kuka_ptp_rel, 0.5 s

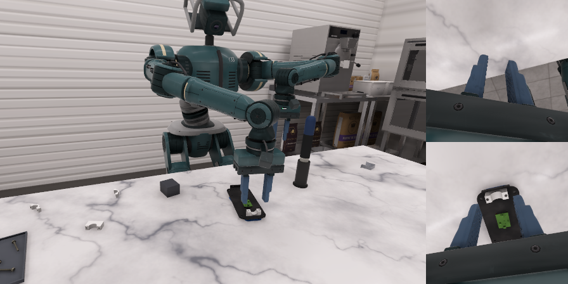R joints 86 10 -101 44 -84 80 48, 615 -114 64, 1 0 -100, -23 -97 0, 44. L joints 100 42 -103 119 -86 81 46, 381 139 131, 0 1 -100, -51 -86 -1, 25. Torso joints 331. Base. Camera 1050 -436 373, -86 40 -31, 41 91 4

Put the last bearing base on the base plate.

R: PTP_REL {A1 0.78, A2 0.45, A3 0.20, A4 0.84, A5 0.16, A6 0.68, A7 0.33}
